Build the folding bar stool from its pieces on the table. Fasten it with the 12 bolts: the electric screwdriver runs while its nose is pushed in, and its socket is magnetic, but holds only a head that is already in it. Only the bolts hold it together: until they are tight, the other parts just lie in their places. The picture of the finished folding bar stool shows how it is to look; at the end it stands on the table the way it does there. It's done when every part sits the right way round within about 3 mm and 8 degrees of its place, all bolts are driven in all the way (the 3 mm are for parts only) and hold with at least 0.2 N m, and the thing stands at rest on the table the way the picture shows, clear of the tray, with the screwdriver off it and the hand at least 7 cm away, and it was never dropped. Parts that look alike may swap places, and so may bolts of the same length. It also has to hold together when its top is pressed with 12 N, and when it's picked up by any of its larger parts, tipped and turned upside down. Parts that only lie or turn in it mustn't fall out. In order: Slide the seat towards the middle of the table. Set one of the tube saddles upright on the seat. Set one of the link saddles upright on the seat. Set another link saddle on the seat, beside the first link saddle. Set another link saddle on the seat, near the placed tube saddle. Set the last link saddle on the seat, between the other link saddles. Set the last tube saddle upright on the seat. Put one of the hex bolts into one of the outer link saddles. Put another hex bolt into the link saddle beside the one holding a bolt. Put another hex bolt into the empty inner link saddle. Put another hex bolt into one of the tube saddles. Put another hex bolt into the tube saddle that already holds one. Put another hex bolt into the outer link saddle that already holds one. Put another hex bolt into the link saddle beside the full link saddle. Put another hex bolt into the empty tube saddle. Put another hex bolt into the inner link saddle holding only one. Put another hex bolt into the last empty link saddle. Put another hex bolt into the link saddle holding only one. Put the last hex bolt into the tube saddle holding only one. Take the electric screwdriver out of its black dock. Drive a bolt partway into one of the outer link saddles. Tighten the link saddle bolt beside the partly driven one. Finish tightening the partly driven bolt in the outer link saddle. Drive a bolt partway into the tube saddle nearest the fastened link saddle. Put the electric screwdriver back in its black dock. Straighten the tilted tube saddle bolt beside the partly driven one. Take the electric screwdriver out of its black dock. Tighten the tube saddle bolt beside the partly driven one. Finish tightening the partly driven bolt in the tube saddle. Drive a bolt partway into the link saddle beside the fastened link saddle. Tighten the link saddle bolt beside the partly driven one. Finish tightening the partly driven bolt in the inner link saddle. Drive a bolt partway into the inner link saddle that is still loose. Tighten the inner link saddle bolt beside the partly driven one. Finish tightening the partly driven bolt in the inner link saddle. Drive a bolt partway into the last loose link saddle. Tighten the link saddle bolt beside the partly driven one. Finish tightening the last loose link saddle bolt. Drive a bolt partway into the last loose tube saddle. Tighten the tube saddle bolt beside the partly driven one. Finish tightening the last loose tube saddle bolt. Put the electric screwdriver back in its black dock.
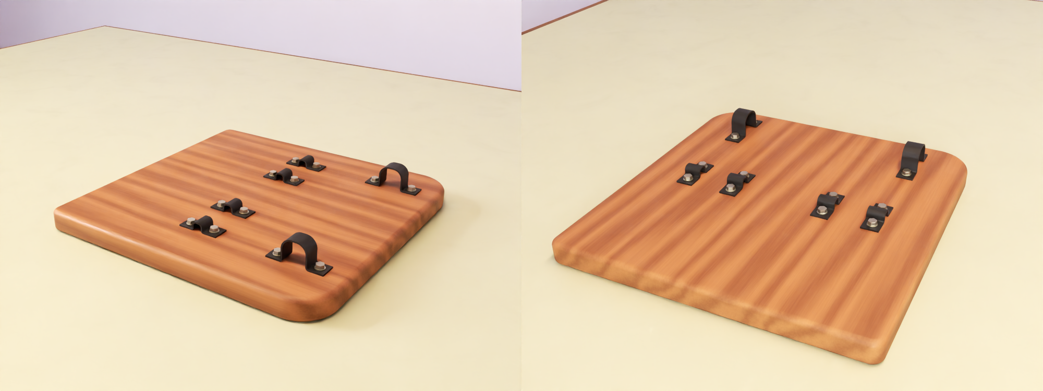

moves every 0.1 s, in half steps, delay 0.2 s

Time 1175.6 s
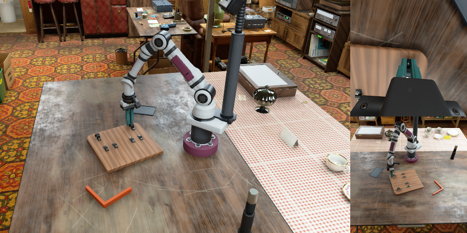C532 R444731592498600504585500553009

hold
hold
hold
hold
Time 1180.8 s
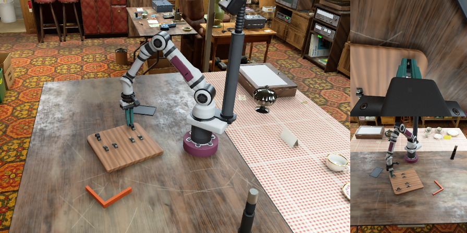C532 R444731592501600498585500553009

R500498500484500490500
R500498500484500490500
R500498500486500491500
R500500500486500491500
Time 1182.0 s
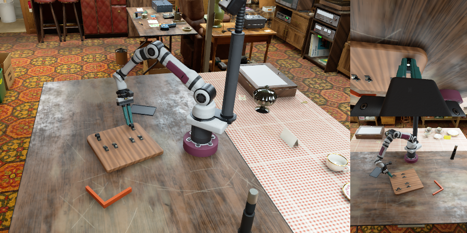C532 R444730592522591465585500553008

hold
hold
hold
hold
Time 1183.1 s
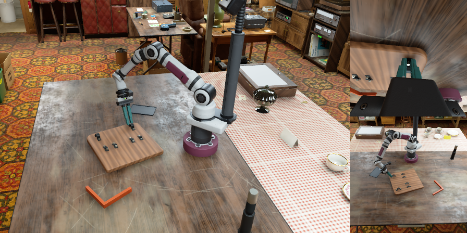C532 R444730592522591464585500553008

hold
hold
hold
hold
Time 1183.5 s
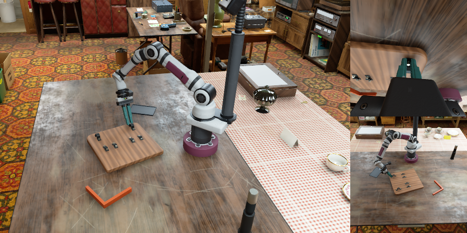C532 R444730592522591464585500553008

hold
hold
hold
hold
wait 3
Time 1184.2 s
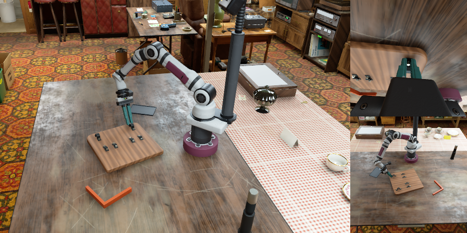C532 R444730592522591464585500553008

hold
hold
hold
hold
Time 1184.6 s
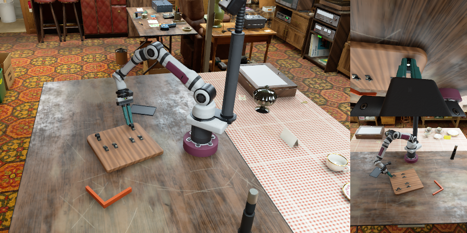C532 R444730592522591464585500553008

hold
hold
hold
hold
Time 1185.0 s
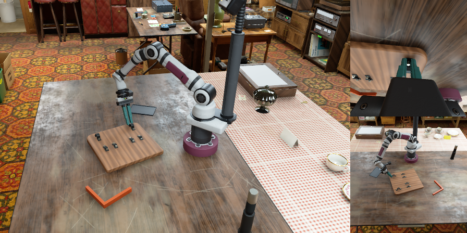C532 R444730592522591464585500553008

hold
hold
hold
hold
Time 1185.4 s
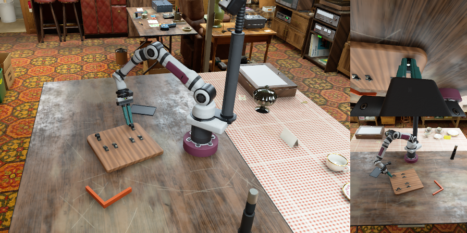C532 R444730592522591464585500553008

hold
hold
hold
hold
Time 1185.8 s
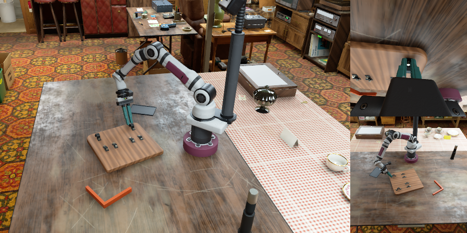C532 R444730592522591464585500553008

hold
hold
hold
hold
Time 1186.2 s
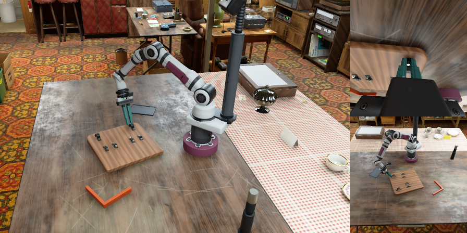C532 R444730592522591464585500553008

hold
hold
hold
hold
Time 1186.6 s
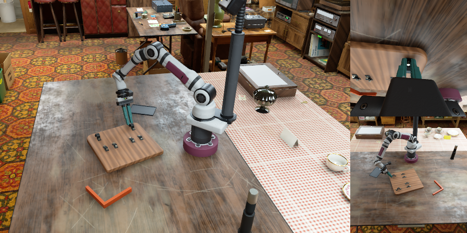C532 R444730592522591464585500553008

hold
hold
R500502498
hold
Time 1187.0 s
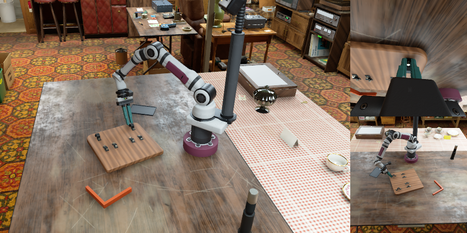C532 R444730592522591464585500553008

R498502498
hold
R500500500
hold
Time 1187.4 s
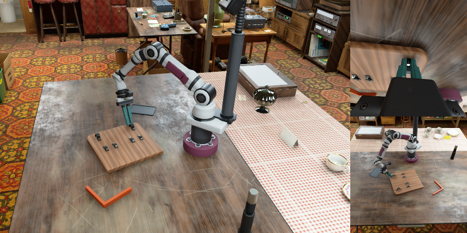C532 R444730592522591464585500553008

hold
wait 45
R500500500500500500514
R500500500500500500505
hold
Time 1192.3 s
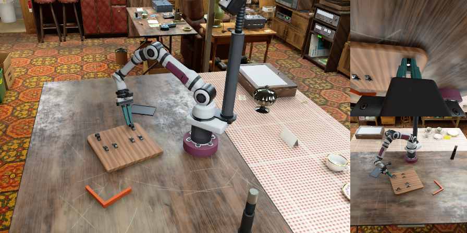C532 R444730592522591464585500553008

hold
hold
hold
hold
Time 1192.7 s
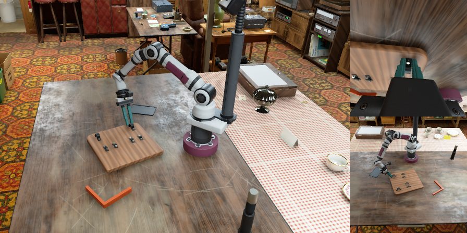C532 R444730592522591464585500553013

hold
hold
hold
hold
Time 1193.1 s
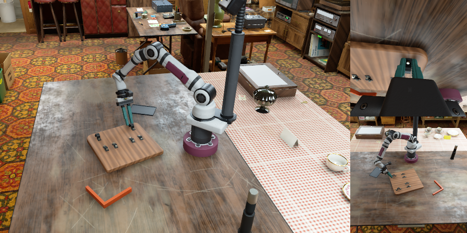C532 R444730592522591464585500553013

hold
hold
hold
hold
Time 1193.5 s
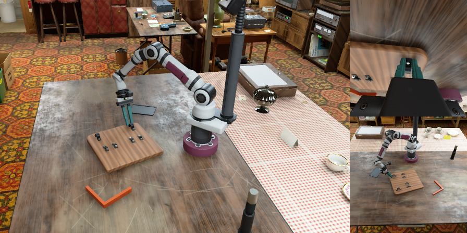C532 R444730592522591464585500553013

hold
hold
hold
hold
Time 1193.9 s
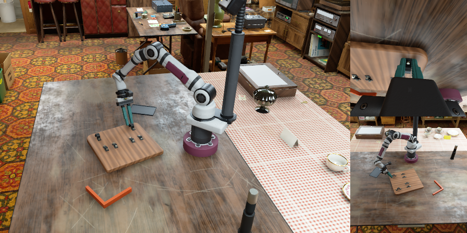C532 R444730592522591464585500553013

hold
hold
hold
hold
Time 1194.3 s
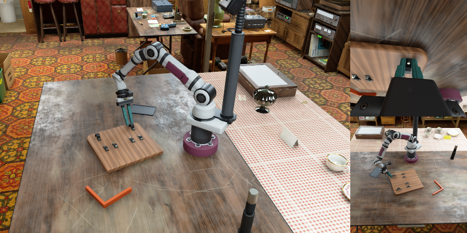C532 R444730592522591464585500553013

hold
hold
hold
hold
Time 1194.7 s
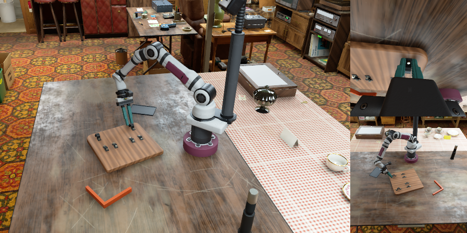C532 R444730592522591464585500553013

hold
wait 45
R500498500
R497490503
R495478503
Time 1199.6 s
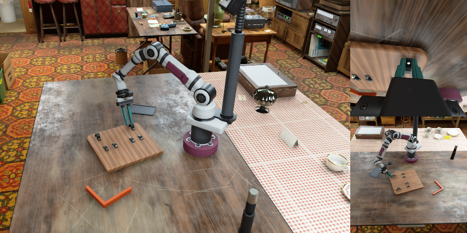C532 R444730592522591464585500553013

R487468493500494502500
R479464475499484506500
R470472450496472509500
R463480424495462513500
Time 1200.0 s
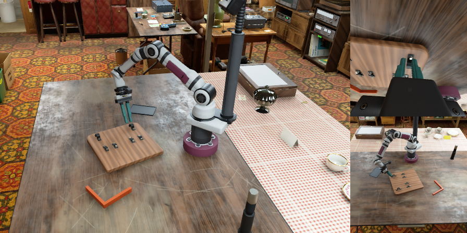C532 R442725591522591465583501556013

R462484410495456515500
R466486404493456515539
R470484401493456515500
R475484400493456515500
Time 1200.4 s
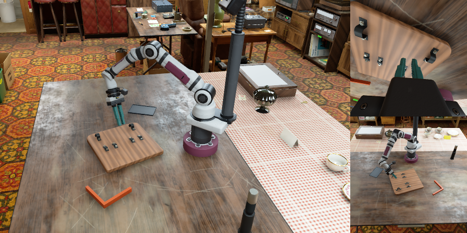C532 R435721575524592468564510576013

R481484398491456514500
R486484397491456514500
R492484398491456514500
R496484399489456514500
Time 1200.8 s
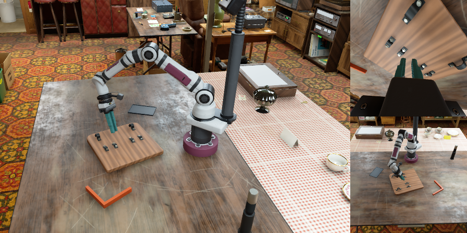C532 R431717554524593472535519592013

R502484398489456514500
R506484397489456512500
R512484398489458512500
R518484400489458512500
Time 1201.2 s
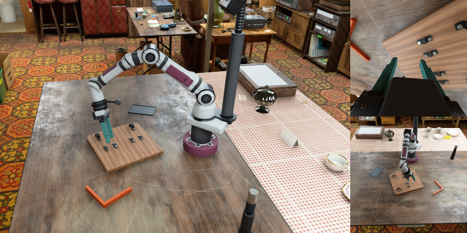C532 R431714532524594474501527596052

R524484401489458512500
R526482399487458512500
R530480400487458512500
R536480401488458510500
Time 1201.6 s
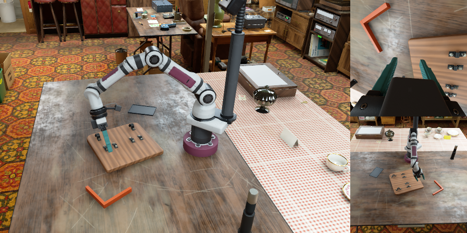C532 R435711512524594475469531590052

R541484405488458510500
R547486408488458510500
R552482411488458510500
R556480414488458508500
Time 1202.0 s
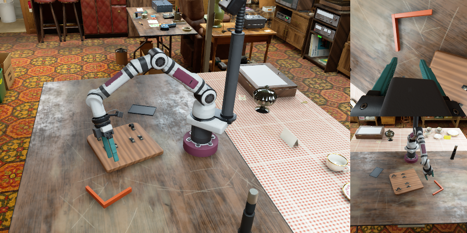C532 R443707491524594475441534573052

R559478417486460507500
R563480418486460507500
R569482421486458507500
R572482426486458507500
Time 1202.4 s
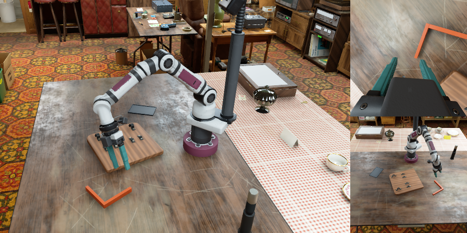C532 R455703474526593475420535549052

R575482428486460507500
R579480431487460505500
R582480434487460505500
R586480437487460505500
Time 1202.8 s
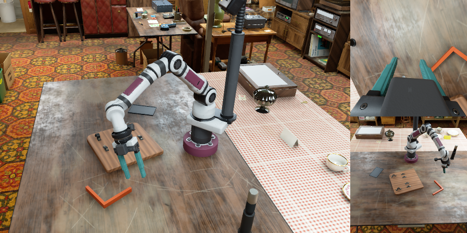C532 R470699458528593475408533520052

R589484442487460505500
R590486446485462505500
R591484450485462505500
R591480457485462503500
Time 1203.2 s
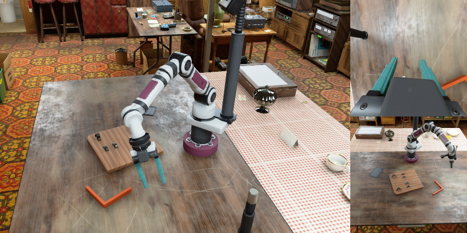C532 R488695446531592476405529489052

R594480461487460503500
R595480468487460503500
R599480470485462503500
R600480473485462503500
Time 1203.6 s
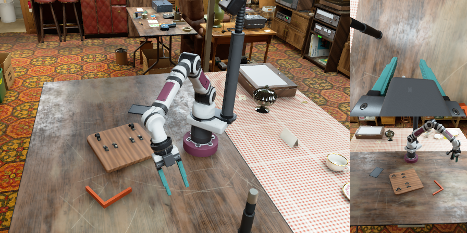C532 R508692437534591477411523460052

R601482477485462501500
R602482483485462501500
R605482488485462501500
R606482493485462501500
